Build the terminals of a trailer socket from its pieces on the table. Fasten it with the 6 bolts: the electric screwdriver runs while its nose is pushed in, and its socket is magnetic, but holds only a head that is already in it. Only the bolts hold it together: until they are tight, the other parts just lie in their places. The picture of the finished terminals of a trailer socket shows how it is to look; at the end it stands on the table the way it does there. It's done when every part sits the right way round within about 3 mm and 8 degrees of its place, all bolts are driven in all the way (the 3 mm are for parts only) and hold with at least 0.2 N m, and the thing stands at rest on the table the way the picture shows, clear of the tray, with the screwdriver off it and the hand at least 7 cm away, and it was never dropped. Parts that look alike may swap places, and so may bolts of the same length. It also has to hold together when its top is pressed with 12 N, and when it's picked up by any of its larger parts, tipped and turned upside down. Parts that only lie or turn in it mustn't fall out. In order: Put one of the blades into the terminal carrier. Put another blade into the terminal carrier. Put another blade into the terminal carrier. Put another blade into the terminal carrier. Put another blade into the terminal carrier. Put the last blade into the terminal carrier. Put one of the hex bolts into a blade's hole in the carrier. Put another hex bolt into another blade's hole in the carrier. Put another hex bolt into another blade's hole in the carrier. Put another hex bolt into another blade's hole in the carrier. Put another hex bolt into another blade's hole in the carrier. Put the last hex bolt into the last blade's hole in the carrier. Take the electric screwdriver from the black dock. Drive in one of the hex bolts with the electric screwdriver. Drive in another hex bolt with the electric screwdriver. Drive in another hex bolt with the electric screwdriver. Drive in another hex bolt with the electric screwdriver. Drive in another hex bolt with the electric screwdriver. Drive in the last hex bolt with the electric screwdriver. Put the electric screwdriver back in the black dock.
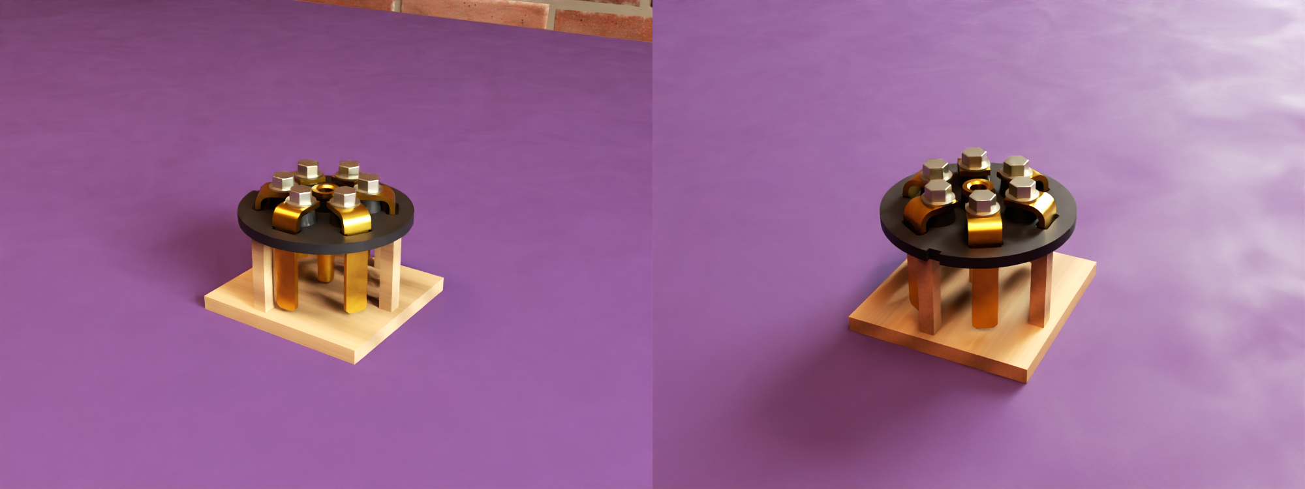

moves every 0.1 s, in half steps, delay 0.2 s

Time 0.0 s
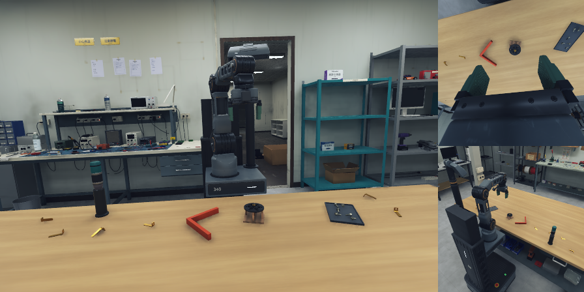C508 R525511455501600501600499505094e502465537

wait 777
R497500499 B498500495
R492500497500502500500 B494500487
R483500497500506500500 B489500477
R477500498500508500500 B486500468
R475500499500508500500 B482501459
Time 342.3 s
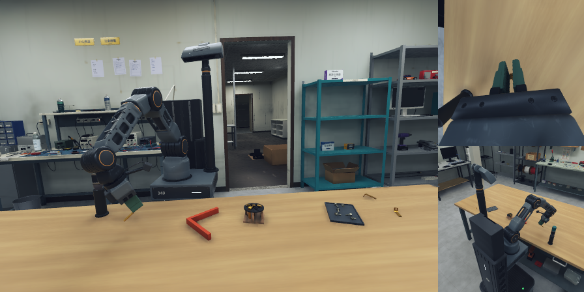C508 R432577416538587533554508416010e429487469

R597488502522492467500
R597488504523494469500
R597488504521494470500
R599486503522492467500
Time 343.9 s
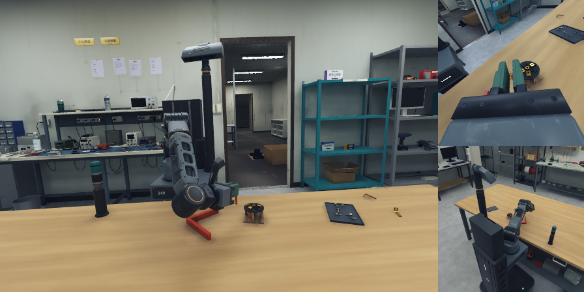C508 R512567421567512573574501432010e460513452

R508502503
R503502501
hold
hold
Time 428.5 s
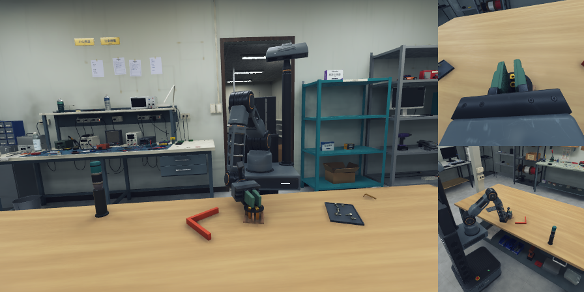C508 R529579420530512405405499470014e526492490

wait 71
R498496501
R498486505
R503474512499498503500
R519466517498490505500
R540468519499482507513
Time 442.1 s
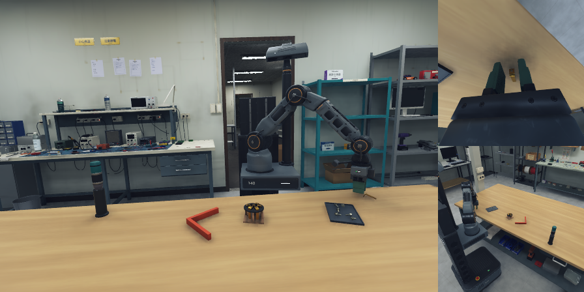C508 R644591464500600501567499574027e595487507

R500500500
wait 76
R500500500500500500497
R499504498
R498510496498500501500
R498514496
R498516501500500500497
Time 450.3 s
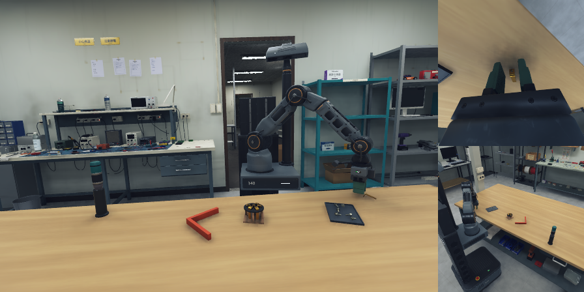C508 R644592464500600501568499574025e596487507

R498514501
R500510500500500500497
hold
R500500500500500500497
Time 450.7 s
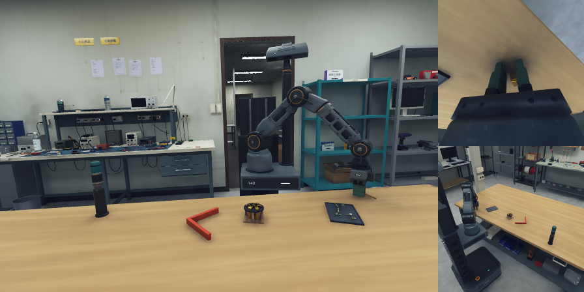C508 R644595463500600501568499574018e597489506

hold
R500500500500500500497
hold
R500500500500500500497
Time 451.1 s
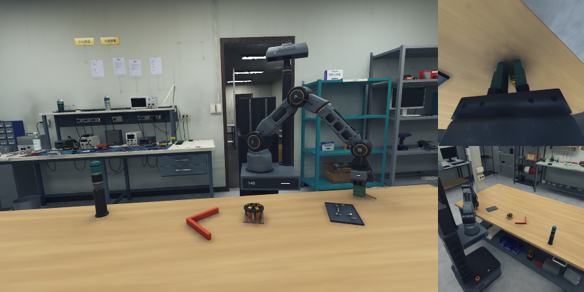C508 R644595463500600501568499574012e597489505

hold
R500500500500500500497
hold
hold
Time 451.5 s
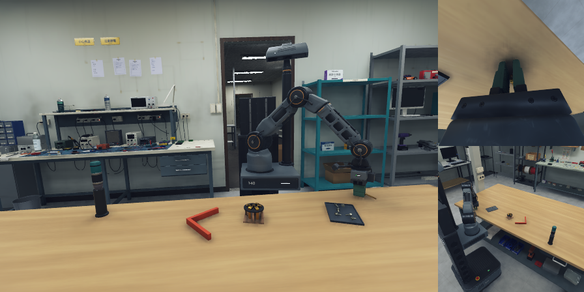C508 R644595463500600501568499574011e597489505

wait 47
R500492500
R500478500
R495466498500506496500
R488458494501514493500
R477458489505522491500
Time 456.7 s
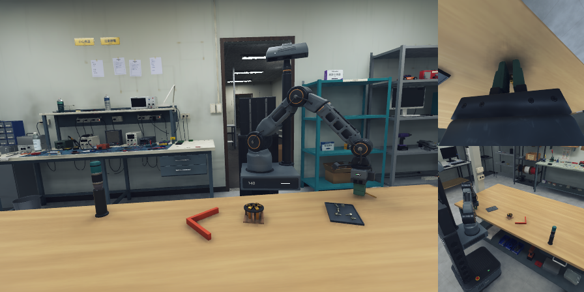C508 R644593463500600501568499574011e596488506

R465466483508528489500
R459476480510532489500
R457484481511534490500
R460488481514534491500
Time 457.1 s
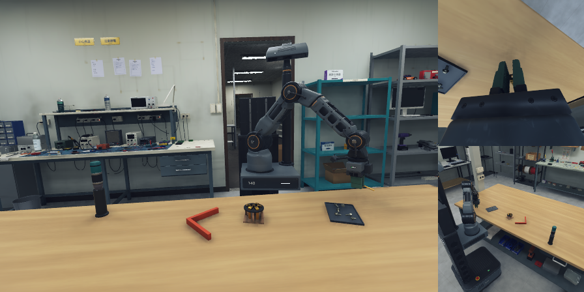C508 R640585461507600503578492563011e589483507

R462492481514534491500
R463494482513534489500
R464494484513534489500
R465494483513532489500
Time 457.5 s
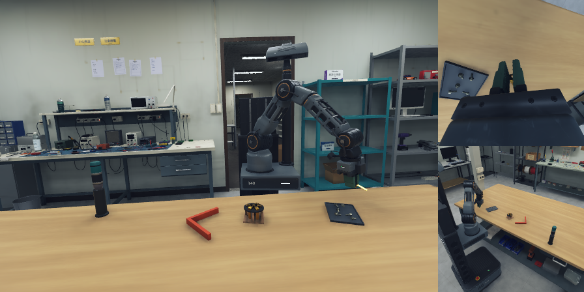C508 R631582457516598510590482540011e583481505

R467494482513532489500
R467494482513532489500
R468494484513532489500
R470496483513532489500
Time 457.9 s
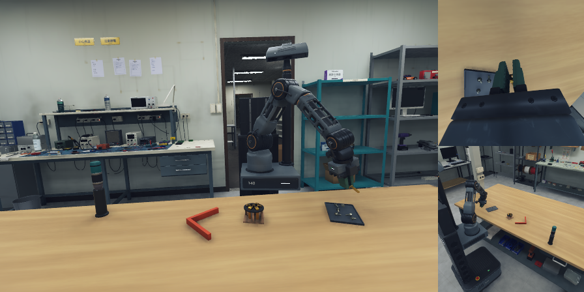C508 R624581453527595514595471514011e577480503

R470494483512534488500
R470494483512534488500
R470494483512532488500
R470496483512532488500
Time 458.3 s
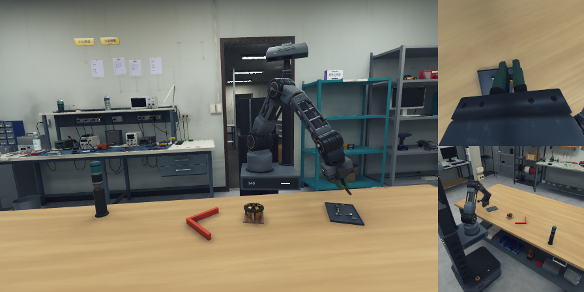C508 R617580449538591515592463488011e572479502

R470494483511532486500
R473494484511532486500
R473494484511532486500
R470494483511532486500
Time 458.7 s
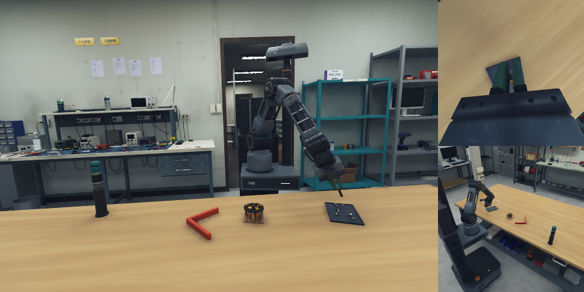C508 R610578445550586512582457462011e567479500

R470494483511532486500
R471496485511532486500
R471494485511532486500
R469492486511532486500
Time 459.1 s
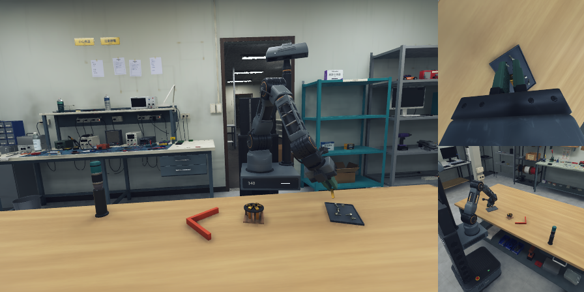C508 R604577442561579505565453440011e563479499

R468494489511532486500
R468494489510532484500
R468494489510532484500
R468494489510530484500
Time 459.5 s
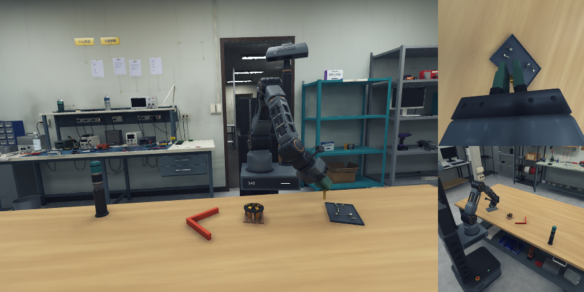C508 R598576439569572496544453423011e558478499

R468494489510530484500
R466494490510532484500
R465494492510532484500
R463494493508532485500
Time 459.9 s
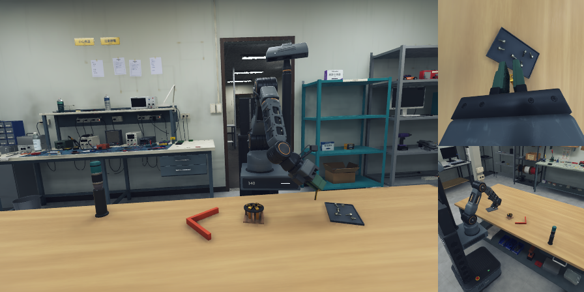C508 R590574436575564484519456412011e554478499

R463494493508532485500
R464494495508532485500
R462494494507532483500
R460494495507532483500
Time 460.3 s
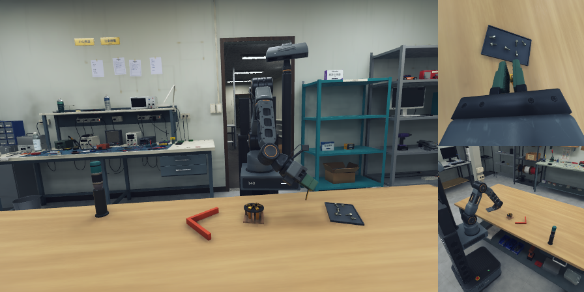C508 R583573434577556470492462408011e550477501

R460494495507532483500
R460494495507532483500
R457494494506534484500
R457492494504534485500
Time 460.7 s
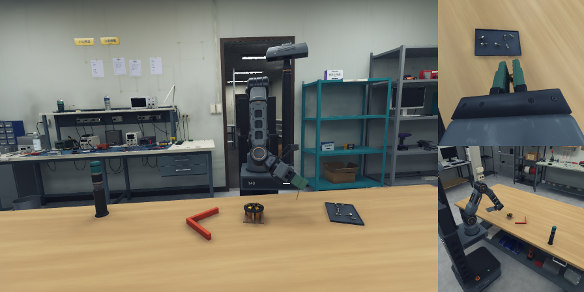C508 R574572433574549455466470411011e546477502

R455492495506532484500
R453494494506532484500
R451494495504534485500
R449494496502534486500
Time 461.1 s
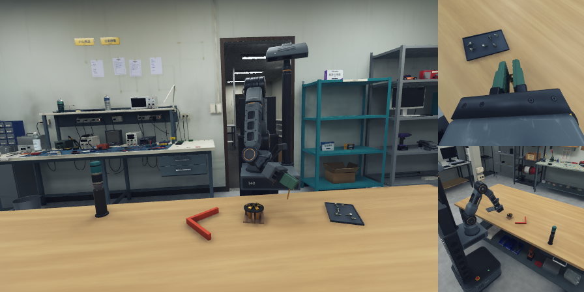C508 R564570432567543439441480422011e543476504

R445492496500534487500
R441492493499534485500
R439492494499534485500
R439494494498532487500
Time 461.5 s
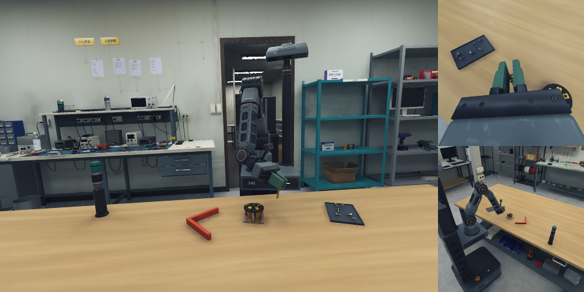C508 R553569430554537425422489439011e541475506

R443494496499530489500
R450496497498524492500
R458498496499518494500
R467500496498514496500
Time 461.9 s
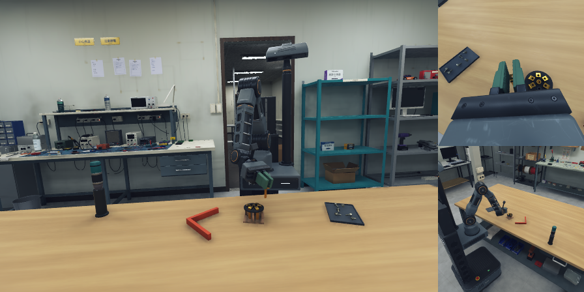C508 R540567429538532413409498459011e538475507

R474504497499510498500
R484506499
R490504498
R496502500
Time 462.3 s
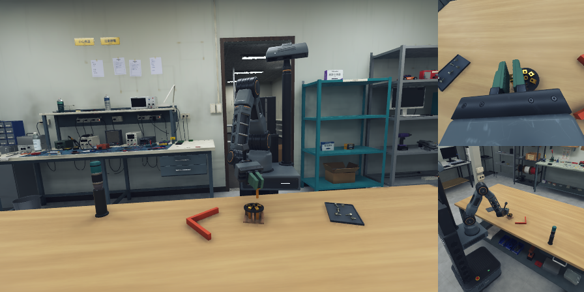C508 R533567428529530409405500469011e536476507

hold
hold
hold
hold
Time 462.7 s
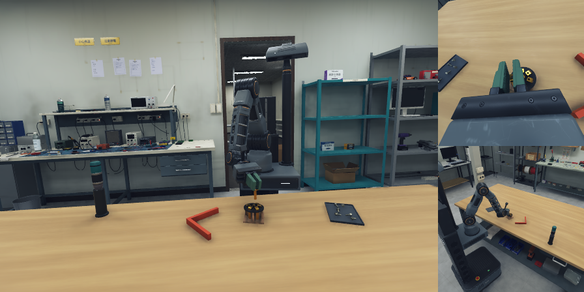C508 R531568428529530409405500470011e535477507

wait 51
R497500499
R492500497
R484502494
R479506493
R480508494
R487510495
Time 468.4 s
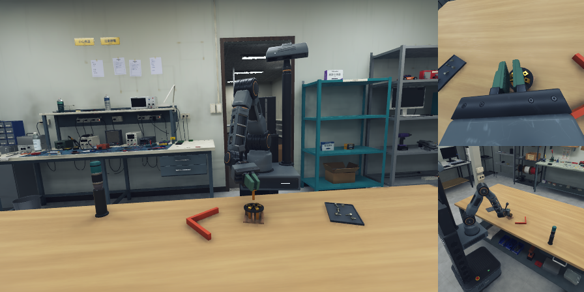C508 R529568427529530409405500470011e534477506

R495510498
R498508501
R498504501
R500502500
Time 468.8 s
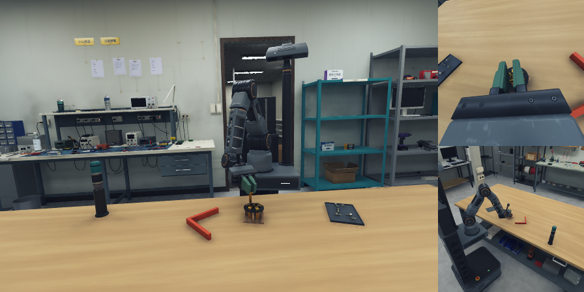C508 R526570427529530409405500470011e531479504

hold
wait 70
R501502502
hold
R500502500
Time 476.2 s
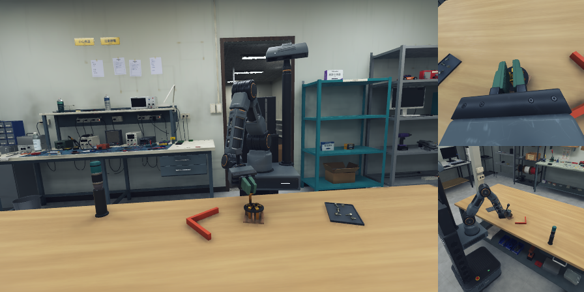C508 R526571427529530409405500470011e531479504

R500502500
R500502500
R500504500
hold
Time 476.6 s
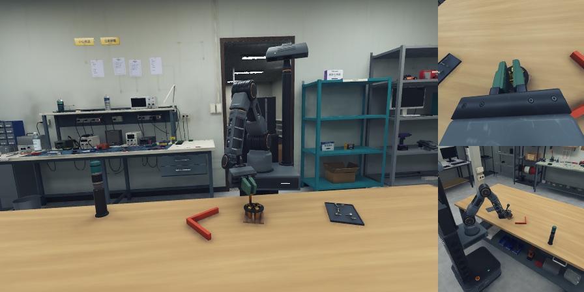C508 R526571427529530409405500470011e531480504

R500504500
R500506500
R500506500
R500506500
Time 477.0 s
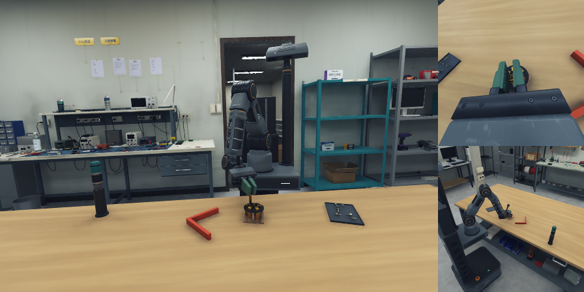C508 R526572427529530409405500470011e531480503

R500506500
R499508498
R500510500
R500510500
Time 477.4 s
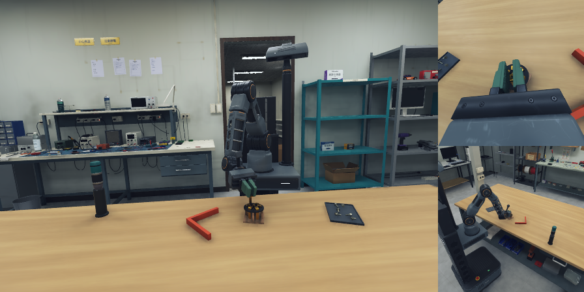C508 R526574427529530409405500470011e530481502

R500510500
R500510500
R500510500
R500510500
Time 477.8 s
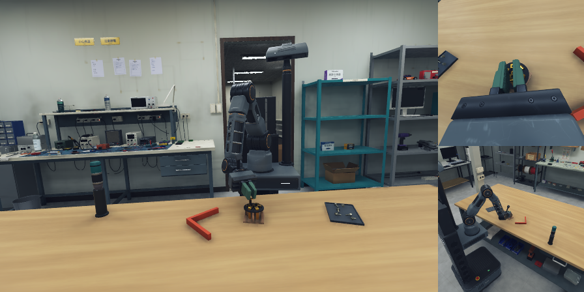C508 R526576427529530409405500470011e529482501

R500510500
R500510500
R498508501
R498506501
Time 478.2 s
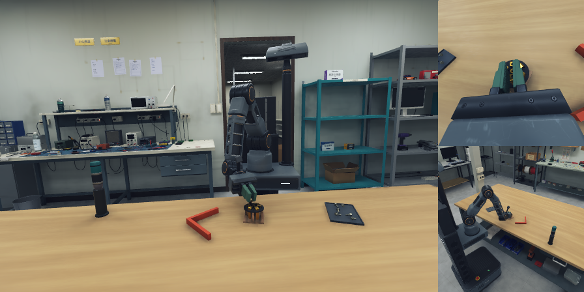C508 R526578427529530409405500470011e528484499

R500504500
hold
hold
hold
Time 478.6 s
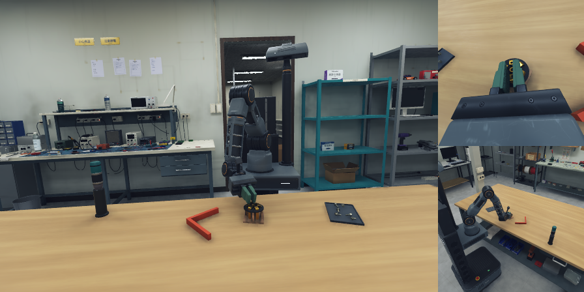C508 R526579427529530409405500470011e528485498

hold
hold
hold
hold
R500500500500500500504
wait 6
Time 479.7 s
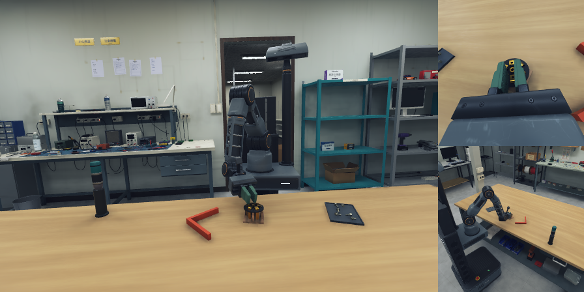C508 R526579427529530409405500470015e528485498

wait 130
R498496501
R498486505
R500476509499498503500
R507470510495494509500
R515474508493488517505
R527480505492482524500
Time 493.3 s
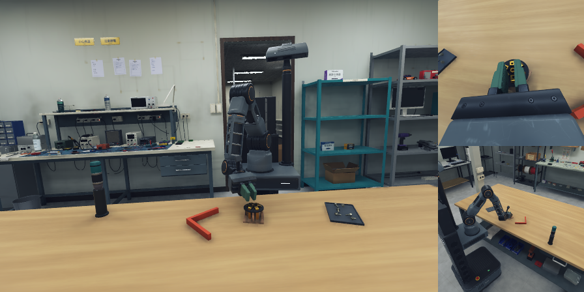C508 R526576428529530409405499469015e528483501

R536486501492478526500
R537492498492476526500
R536496496491474527500
R533498495491474527500
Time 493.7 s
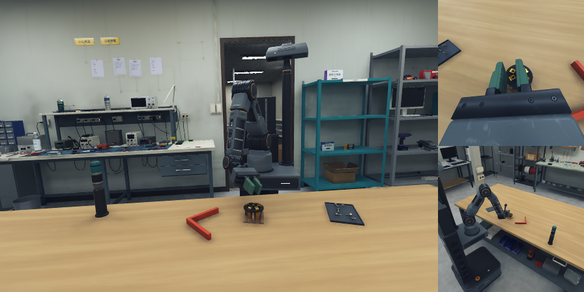C508 R531572429535530411411483459020e532479504

R531500496491476527500
R530502497490476525500
R530502497490476525500
R529502495490474525500
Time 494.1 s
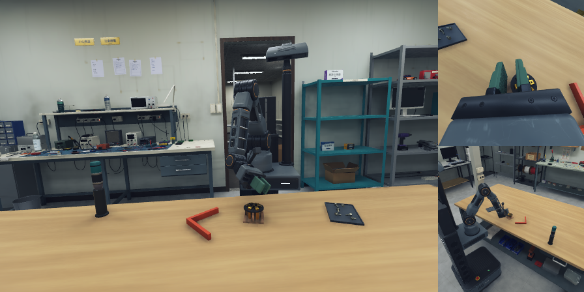C508 R539571428545532417425463445020e534479503

R527502496488474526500
R527502496488476526500
R526502499487476524500
R525502497487476524500
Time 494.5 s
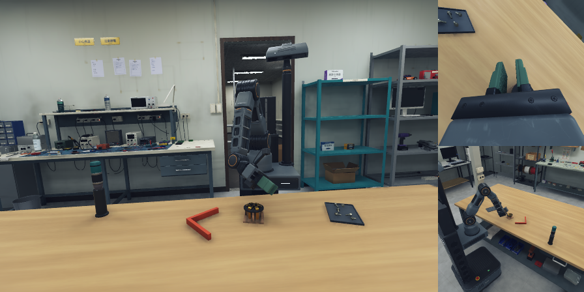C508 R545572427554535423445445437020e535479502

R525502497487476524500
R525502497486476522500
R523502498484474523500
R521502499484474523500
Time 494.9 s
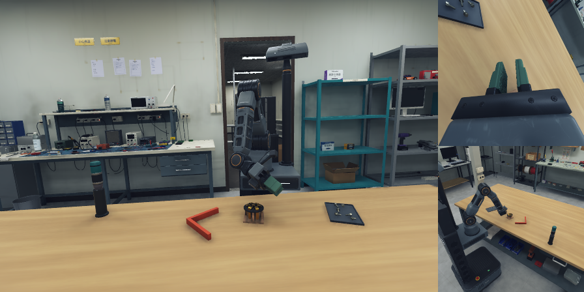C508 R551572427560538430468431435020e537480501

R521502499484476523500
R523502498484476523500
R522502496484474521500
R521502499484474521500
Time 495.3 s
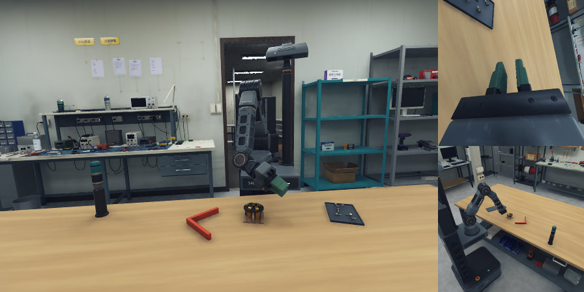C508 R556573426566541437493420441020e539480500

R521504499484476521500
R523502498483476519500
R521502497483474519500
R521502497483474519500
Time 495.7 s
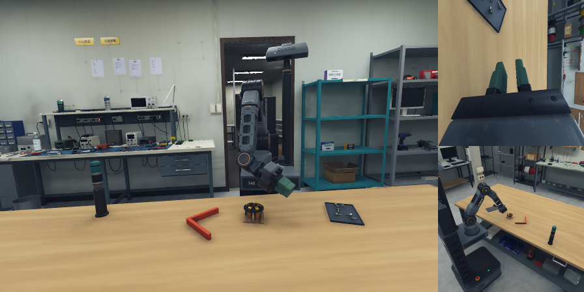C508 R561573426570544444517414453020e540480498

R521502499481474520500
R521502499481474520500
R521502497483474519500
R519502498482474518500
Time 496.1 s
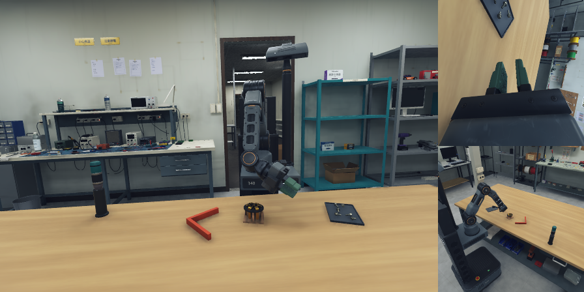C508 R565574425573548452537412470020e542481497

R520502499482474518500
R521502499482474518500
R521502497479474517500
R519502498479474517500
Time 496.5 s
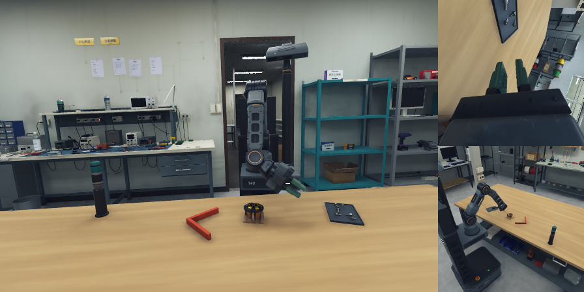C508 R570574425575552459553416491020e544481496

R519502498481474516500
R521502499481474516500
R521502499481474516500
R521502497481472516500
